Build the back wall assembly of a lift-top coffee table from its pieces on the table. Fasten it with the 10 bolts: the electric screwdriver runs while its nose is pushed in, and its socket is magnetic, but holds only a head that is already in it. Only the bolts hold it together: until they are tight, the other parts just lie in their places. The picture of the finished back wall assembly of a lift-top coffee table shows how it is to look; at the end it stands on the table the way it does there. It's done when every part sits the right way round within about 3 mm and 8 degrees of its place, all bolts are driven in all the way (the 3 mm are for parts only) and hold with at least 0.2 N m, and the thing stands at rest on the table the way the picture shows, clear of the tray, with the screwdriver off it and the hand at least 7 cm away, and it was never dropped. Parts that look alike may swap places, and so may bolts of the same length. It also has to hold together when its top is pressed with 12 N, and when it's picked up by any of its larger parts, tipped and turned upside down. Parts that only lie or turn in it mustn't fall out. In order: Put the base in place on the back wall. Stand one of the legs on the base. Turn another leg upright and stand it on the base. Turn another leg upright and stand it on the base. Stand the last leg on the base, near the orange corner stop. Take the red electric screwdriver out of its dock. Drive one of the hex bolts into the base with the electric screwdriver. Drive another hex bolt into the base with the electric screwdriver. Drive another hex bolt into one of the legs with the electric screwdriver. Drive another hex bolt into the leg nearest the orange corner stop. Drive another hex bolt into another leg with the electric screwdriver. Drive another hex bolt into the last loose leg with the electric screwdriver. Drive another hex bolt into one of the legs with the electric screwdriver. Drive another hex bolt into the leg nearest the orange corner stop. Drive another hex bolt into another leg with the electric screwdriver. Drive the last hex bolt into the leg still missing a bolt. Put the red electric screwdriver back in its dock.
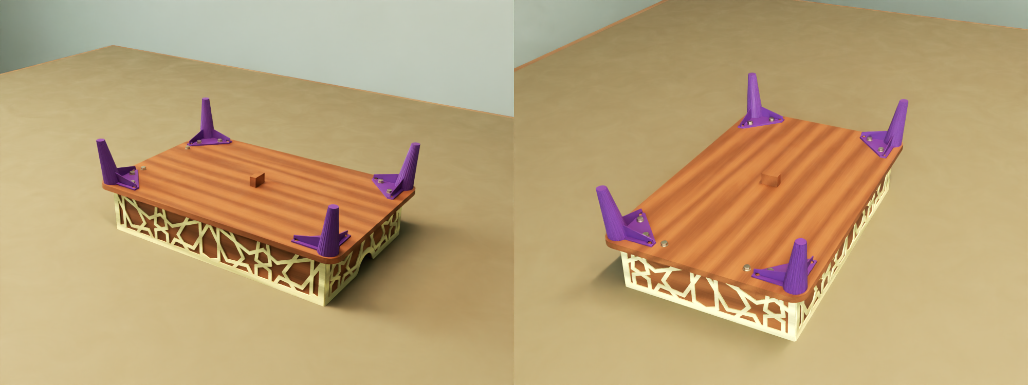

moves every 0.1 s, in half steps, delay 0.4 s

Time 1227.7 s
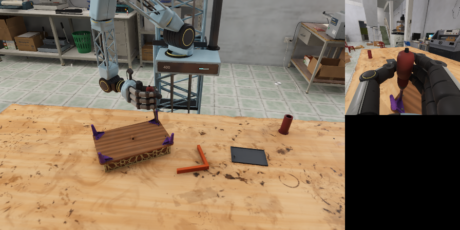C534 R482624474583498444444500417016t500479676i530518678m500518678r470518678e439511506

hold
hold
hold
hold
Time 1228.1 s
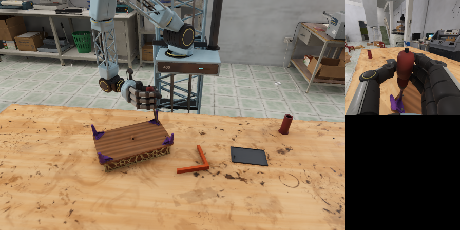C534 R482624474583498444444500417016t500479676i530518678m500518678r470518678e439511506

hold
hold
hold
hold
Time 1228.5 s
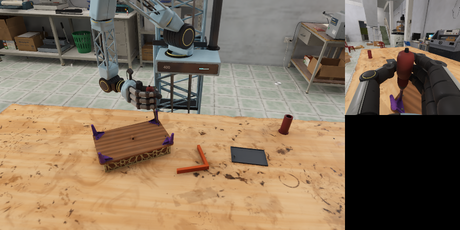C534 R482624474583498444444500417016t500479676i530518678m500518678r470518678e439511506

hold
hold
hold
hold
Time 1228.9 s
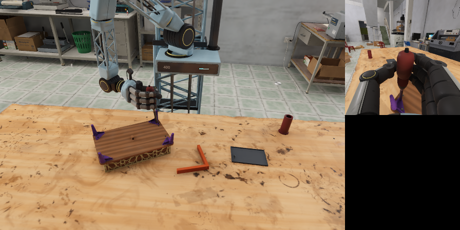C534 R482624474583498444444500417016t500479676i530518678m500518678r470518678e439511506

hold
hold
hold
hold
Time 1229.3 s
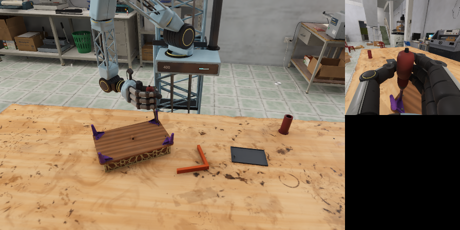C534 R482624474583498444444500417016t500479676i530518678m500518678r470518678e439511506

hold
hold
hold
hold
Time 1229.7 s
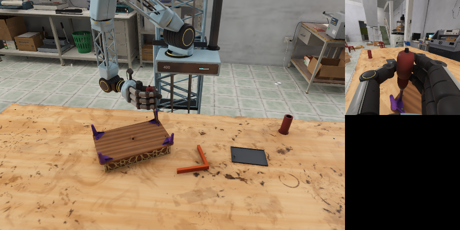C534 R482624474583498444444500417016t500479676i530518678m500518678r470518678e439511506

hold
hold
hold
hold
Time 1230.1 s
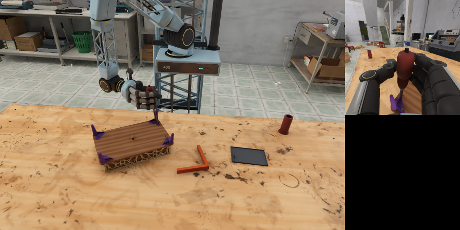C534 R482624474583498444444500417016t500479676i530518678m500518678r470518678e439511506

hold
hold
hold
hold
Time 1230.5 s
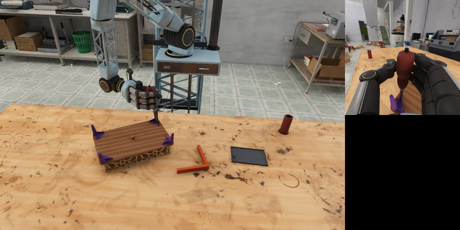C534 R482624474583498444444500417016t500479676i530518678m500518678r470518678e439511506

hold
hold
hold
hold
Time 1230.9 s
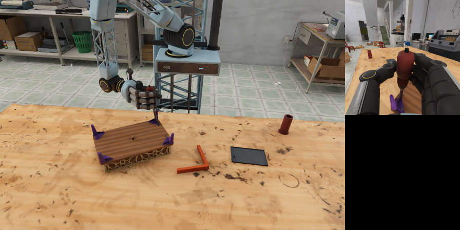C534 R482624474583498444444500417016t500479676i530518678m500518678r470518678e439511506

hold
hold
hold
hold
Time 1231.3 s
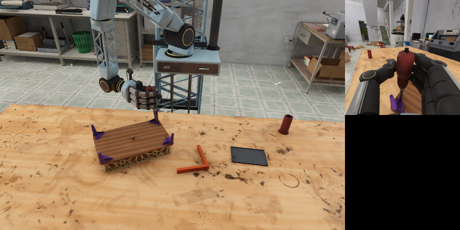C534 R482624474583498444444500417016t500479676i530518678m500518678r470518678e439511506

hold
hold
hold
hold
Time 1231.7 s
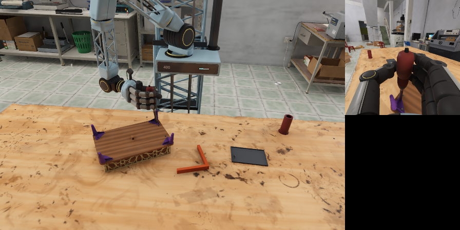C534 R482624474583498444444500417016t500479676i530518678m500518678r470518678e439511506

hold
hold
hold
hold
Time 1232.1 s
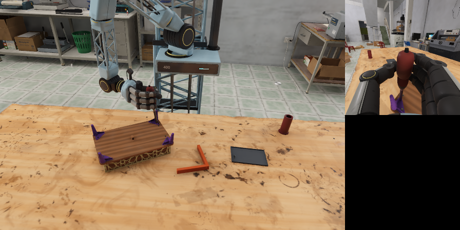C534 R482624474583498444444500417016t500479676i530518678m500518678r470518678e439511506

hold
hold
hold
hold
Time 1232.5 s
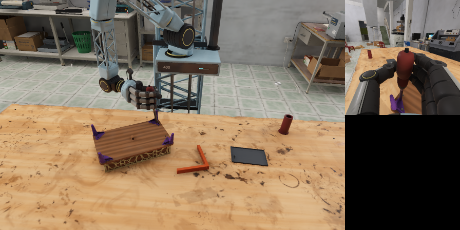C534 R482624474583498444444500417016t500479676i530518678m500518678r470518678e439511506

hold
hold
hold
hold
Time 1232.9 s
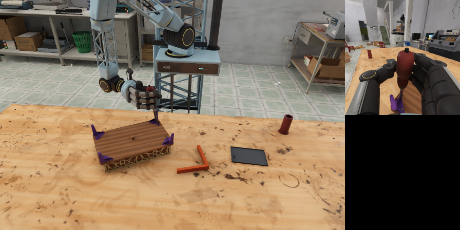C534 R482624474583498444444500417016t500479676i530518678m500518678r470518678e439511506

hold
hold
hold
Rt500498500i500502500m500502500r500502500
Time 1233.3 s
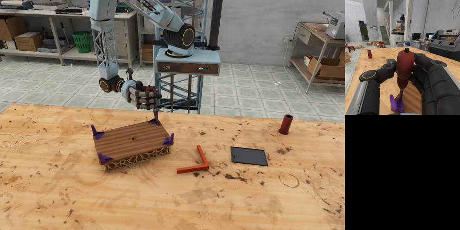C534 R482624474583498444444500417016t500479676i530518678m500518678r470518678e439511506

Rt500495500i500506500m500506500r500506500
Rt500491500i500509500m500509500r500509500
Rt500489500i500511500m500511500r500511500
Rt500488500i500511500m500512500r500512500
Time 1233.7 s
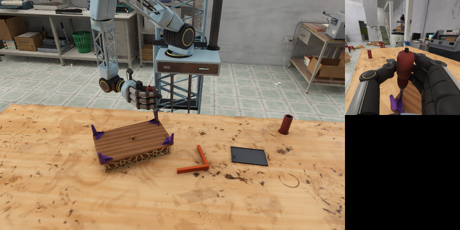C534 R482624474583498444444500417016t500479676i530518678m500518678r470518678e439511506

Rt500488500i500512500m500512500r500512500
Rt500490500i500509500m500509500r500509500
Rt500494500
hold
